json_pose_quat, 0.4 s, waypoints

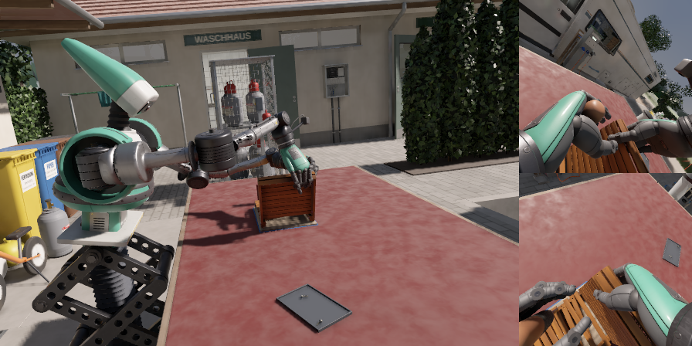R 632 5 166, 3 45 -89, 40 -83 -40, 0, tips 30 48 123, 19 72 123, 4 52 126, -12 53 120, -28 102 103. L 666 53 197, -13 -98 -14, -99 13 3, 39, tips 12 -9 124, 21 -62 126, 4 -63 125, -13 -63 121, -27 -65 109. Base. Camera 358 -1144 481, 12 97 -22, 99 -14 -9
{"right": {"position": [0.632, 0.005, 0.166], "rotation": [0.221, -0.953, -0.195, -0.063], "gripper": 0.000, "thumb": [0.030, 0.048, 0.123], "index": [0.019, 0.072, 0.123], "middle": [0.004, 0.052, 0.126], "ring": [-0.012, 0.053, 0.120], "little": [-0.028, 0.102, 0.103]}, "left": {"position": [0.666, 0.053, 0.197], "rotation": [0.501, 0.504, -0.561, 0.425], "gripper": 0.039, "thumb": [0.012, -0.009, 0.124], "index": [0.021, -0.062, 0.126], "middle": [0.004, -0.063, 0.125], "ring": [-0.013, -0.063, 0.121], "little": [-0.027, -0.065, 0.109]}, "base": [0.000, 0.000, 0.000]}

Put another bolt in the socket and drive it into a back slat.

{"right": {"position": [0.633, 0.009, 0.165], "rotation": [0.207, -0.955, -0.202, -0.063], "thumb": [0.023, 0.087, 0.097], "index": [0.020, 0.055, 0.120], "middle": [0.006, 0.034, 0.117], "ring": [-0.012, 0.052, 0.119], "little": [-0.028, 0.103, 0.103]}, "left": {"position": [0.664, 0.042, 0.196], "rotation": [0.498, 0.497, -0.566, 0.429], "gripper": 0.025, "thumb": [0.016, -0.033, 0.124], "index": [0.021, -0.062, 0.125], "little": [-0.028, -0.065, 0.109]}}
